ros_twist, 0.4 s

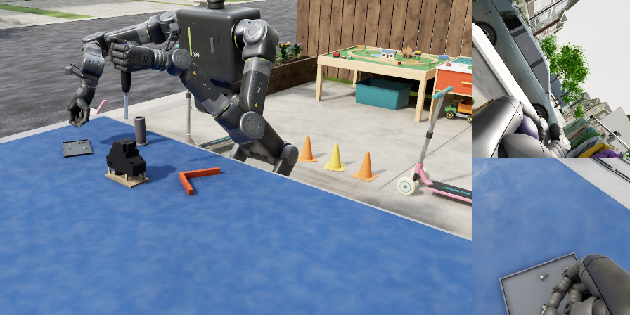R 485 -219 844, 20 52 -83, 30 -84 -46, 0, tips 18 40 106, 19 53 107, 7 44 69, -10 41 61, -22 40 56. L 540 57 1168, 52 -83 20, -83 -55 -9, 0, tips 36 -63 103, 20 -36 70, 6 -34 70, -9 -31 65, -22 -31 60. Base. Camera 1397 1328 1423, -69 -62 -38, -66 75 0

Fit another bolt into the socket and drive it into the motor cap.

right_twist: {linear: {x: -0.001, y: 0.020, z: 0.020}, angular: {x: 0.30, y: -0.19, z: 0.28}}
right_gripper: {position: 0.000}
right_thumb: {thumb_x: 0.000, thumb_y: 0.000, thumb_z: 0.000}
right_index: {index_x: 0.000, index_y: 0.000, index_z: 0.000}
right_middle: {middle_x: 0.000, middle_y: 0.000, middle_z: 0.000}
right_ring: {ring_x: 0.000, ring_y: 0.000, ring_z: 0.000}
right_little: {little_x: 0.000, little_y: 0.000, little_z: 0.000}
left_twist: {linear: {x: -0.017, y: -0.042, z: 0.019}, angular: {x: -0.09, y: -0.03, z: -0.07}}
left_gripper: {position: 0.000}
left_thumb: {thumb_x: 0.000, thumb_y: 0.000, thumb_z: 0.000}
left_index: {index_x: 0.000, index_y: 0.000, index_z: 0.000}
left_middle: {middle_x: 0.000, middle_y: 0.000, middle_z: 0.000}
left_ring: {ring_x: 0.000, ring_y: 0.000, ring_z: 0.000}
left_little: {little_x: 0.000, little_y: 0.000, little_z: 0.000}
cmd_vel: {linear: {x: 0.000, y: 0.000}, angular: {z: 0.000}}
